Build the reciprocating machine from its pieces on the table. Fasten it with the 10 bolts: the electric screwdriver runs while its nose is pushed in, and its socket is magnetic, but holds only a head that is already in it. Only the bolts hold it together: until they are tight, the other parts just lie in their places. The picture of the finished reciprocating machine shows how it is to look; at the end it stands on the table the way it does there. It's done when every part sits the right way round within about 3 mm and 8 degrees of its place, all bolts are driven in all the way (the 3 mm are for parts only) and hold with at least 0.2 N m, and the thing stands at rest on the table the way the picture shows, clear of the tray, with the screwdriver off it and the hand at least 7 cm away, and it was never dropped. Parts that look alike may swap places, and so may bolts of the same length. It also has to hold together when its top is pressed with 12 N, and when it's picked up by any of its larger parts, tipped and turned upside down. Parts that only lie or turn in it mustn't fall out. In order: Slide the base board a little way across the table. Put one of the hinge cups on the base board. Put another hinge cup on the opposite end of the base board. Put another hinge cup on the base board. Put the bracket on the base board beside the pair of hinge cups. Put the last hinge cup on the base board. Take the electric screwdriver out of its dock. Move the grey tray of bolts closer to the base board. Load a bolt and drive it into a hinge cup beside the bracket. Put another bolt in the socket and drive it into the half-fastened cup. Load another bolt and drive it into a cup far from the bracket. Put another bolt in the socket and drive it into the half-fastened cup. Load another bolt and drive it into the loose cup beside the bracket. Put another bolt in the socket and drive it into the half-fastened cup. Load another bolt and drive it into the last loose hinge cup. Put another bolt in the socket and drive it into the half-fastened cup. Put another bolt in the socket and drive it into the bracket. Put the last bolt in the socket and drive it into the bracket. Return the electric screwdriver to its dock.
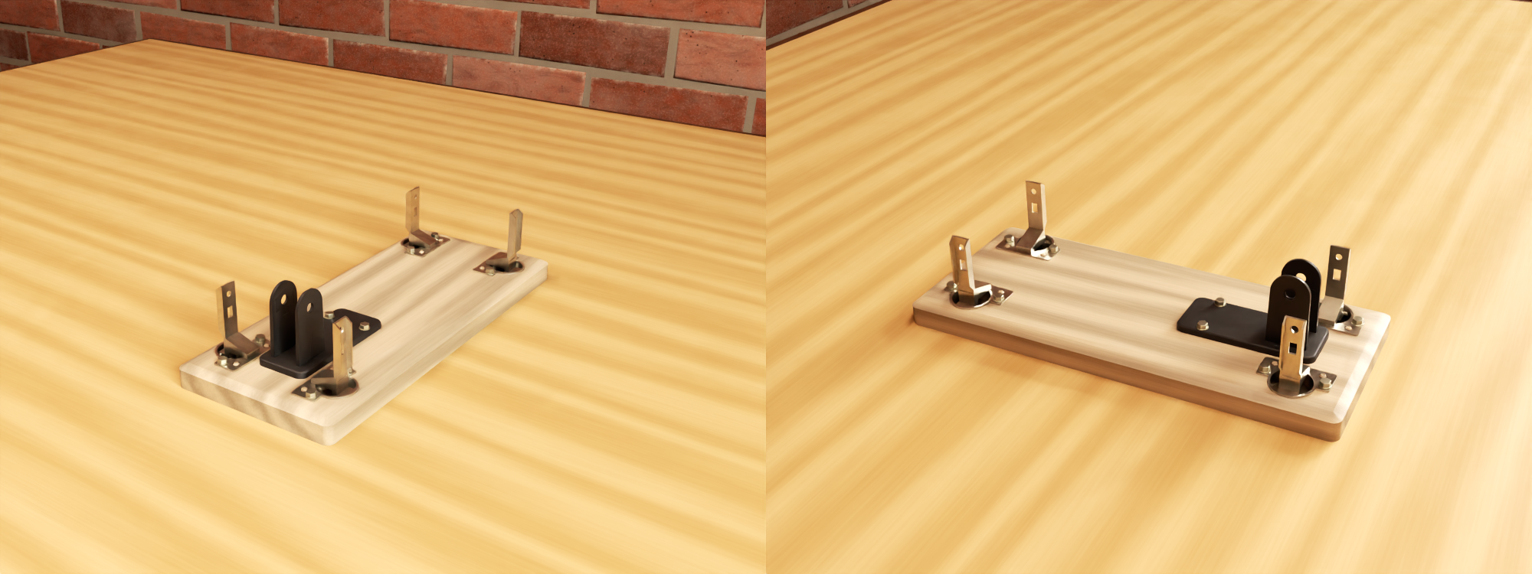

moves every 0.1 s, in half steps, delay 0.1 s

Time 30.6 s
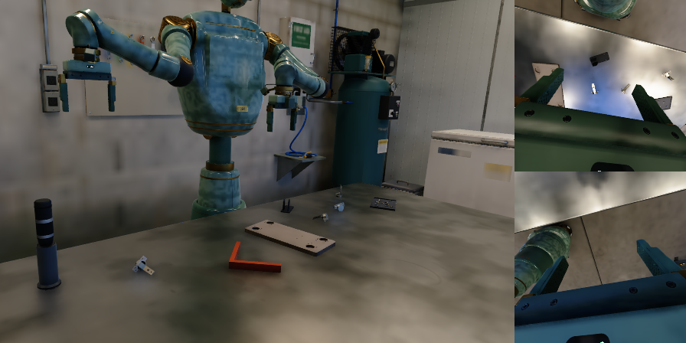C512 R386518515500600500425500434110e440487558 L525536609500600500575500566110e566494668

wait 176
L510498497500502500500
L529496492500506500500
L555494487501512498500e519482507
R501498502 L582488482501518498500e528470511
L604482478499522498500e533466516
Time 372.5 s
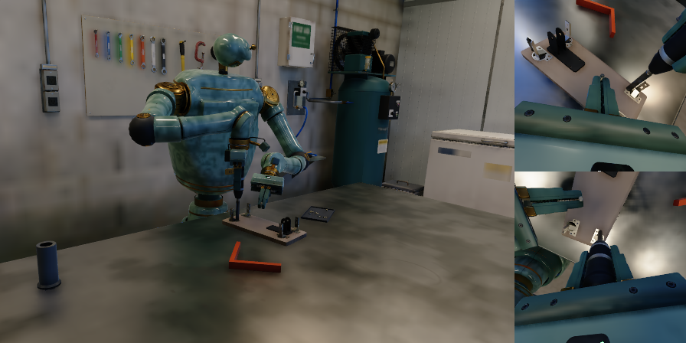C512 R488578552499600500494500400033e420530530 L507595555480551416402495520002e550574666

L493548496493504496500
R501508502 L498540499
L498528499500500500500
L498516499
R498508501
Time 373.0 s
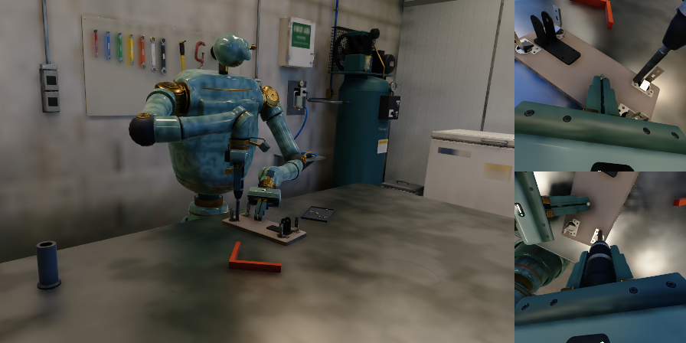C512 R488579552499600500494500400033e420531530 L505604554479547414403500524002e547577667

hold
R500508500
hold
hold
hold
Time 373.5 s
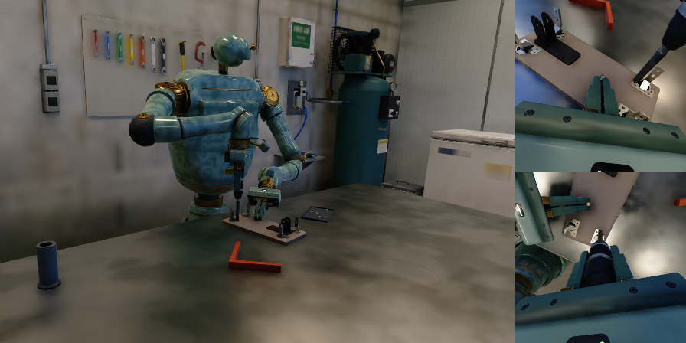C512 R488579552499600500494500400033e420531530 L505604554479546414403500524002e547577667

R500508500
hold
hold
hold
hold
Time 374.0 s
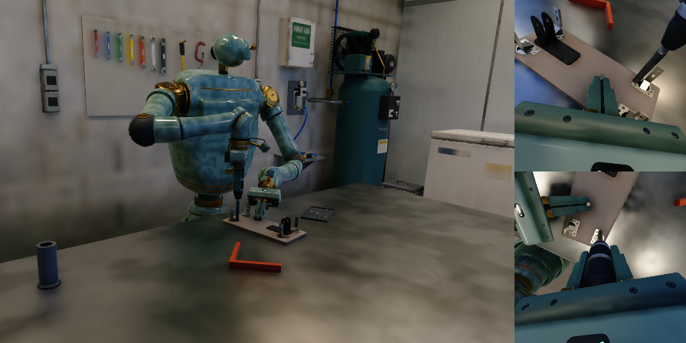C512 R488579552499600500494500400033e420531530 L505604554479546414403500524002e547577667

hold
hold
R499508502
hold
hold
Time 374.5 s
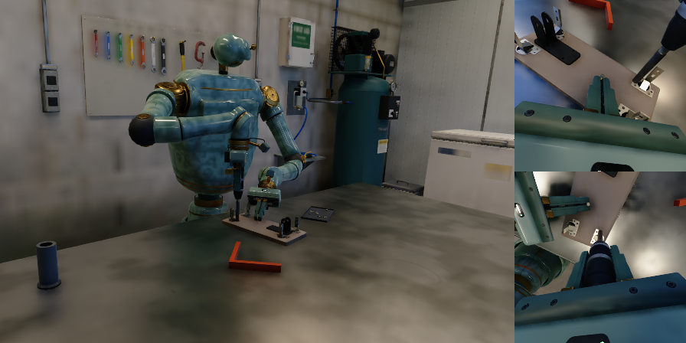C512 R488579552500600500494500400033e420531530 L505604554479546414403500524002e547577667

hold
hold
hold
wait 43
R500502500
R500498500
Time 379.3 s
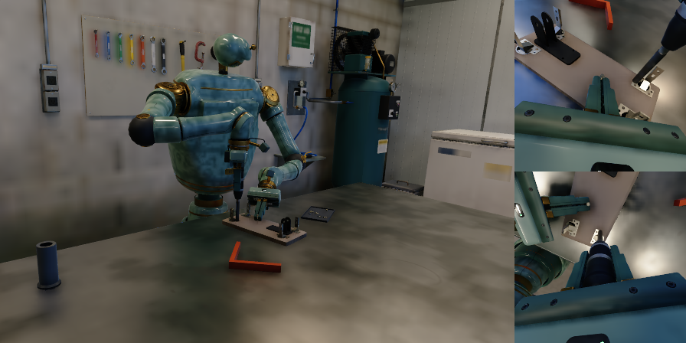C512 R488579552500600500494500400033e420531530 L505604554479546414403500524002e547577667

R499488502
R499476502
R501456502 L500502500
R501442502 L500496500
R506432500 L501480502e498500501
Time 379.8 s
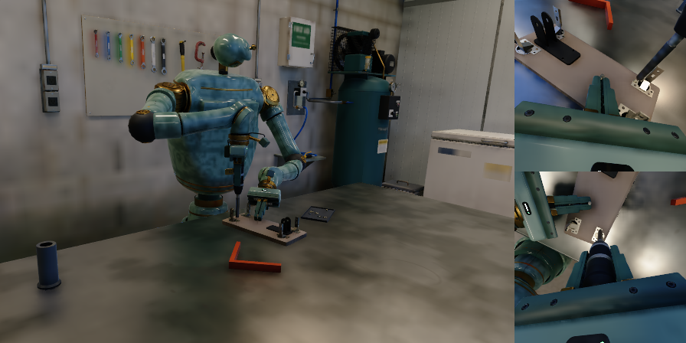C512 R488572552500600500494500400033e421524529 L505604554479547414403500524002e547577667

R513428503 L502464501498498501500
R528436505 L513458503492492500500
R547448506 L528456505485486500500
R565460510e568478507 L544462509478476502500
R578470512 L559466511472470503500
